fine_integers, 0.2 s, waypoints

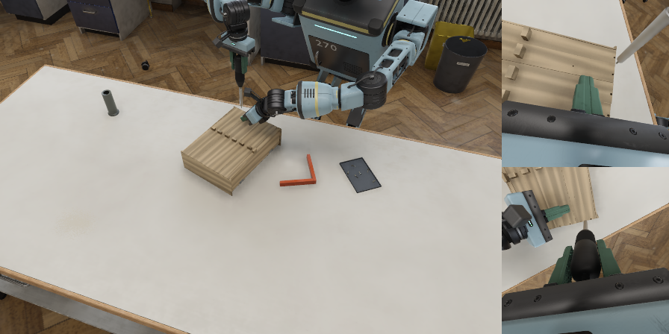R 498 -214 290, 1 1 -100, -5 -100 -1, 36. L 546 -165 110, -4 -70 -71, -100 5 0, 0. Base. Camera 1453 501 1107, -54 -38 -75, -56 83 -2
49755,-21380,28993,-31342,821,-159,3584,54623,-16457,10961,17142,-17992,7004,0,0,0,0

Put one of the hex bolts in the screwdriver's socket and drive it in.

49655,-21869,28802,-31346,809,-159,0,54613,-16430,11052,17143,-17993,7007,0,-46,-5,2
